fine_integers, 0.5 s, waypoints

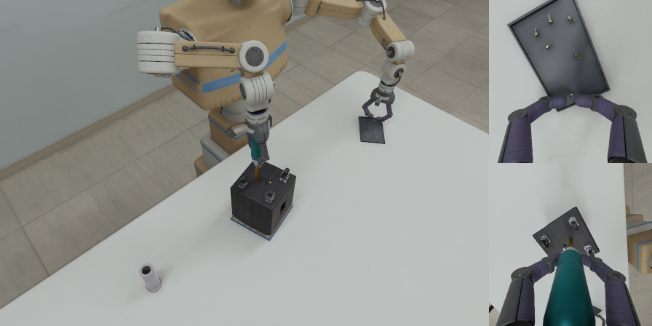R 395 -255 290, 1 2 -100, -95 32 -1, 25, tips 0 -22 146, 0 20 146. L 403 420 13, 3 -11 -99, -96 -28 0, 11, tips 0 14 130, 0 -13 130. Base. Camera 875 -719 1038, -49 43 -76, 67 74 -2
39497,-25479,29049,-18202,25340,111,2529,0,-2159,14593,0,2030,14577,40272,42010,1339,24552,-18358,1406,1056,0,1434,13007,0,-1282,13019,0,0,0

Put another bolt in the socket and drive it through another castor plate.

39442,-25524,28731,-18245,25383,213,1127,0,516,13364,0,-1619,12633,40405,42158,139,24453,-18442,1500,1084,0,1364,12943,0,-1297,12967,13,69,1
